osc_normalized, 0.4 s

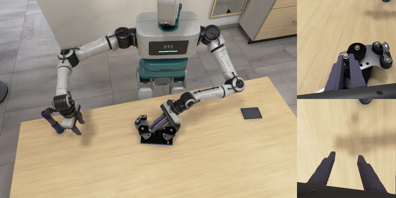R 471 -486 149, 0 0 -100, -99 10 0, 55. L 476 -99 109, 34 -72 -61, -90 -43 0, 13. Base. Camera 926 -127 1114, -54 1 -84, 4 100 -1

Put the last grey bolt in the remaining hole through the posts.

[0.000, 0.000, 0.000, 0.000, 0.000, 0.000, 0.15, -0.001, 0.000, -0.008, 0.000, 0.000, 0.000, 0.99, 0.000, 0.000, 0.000]
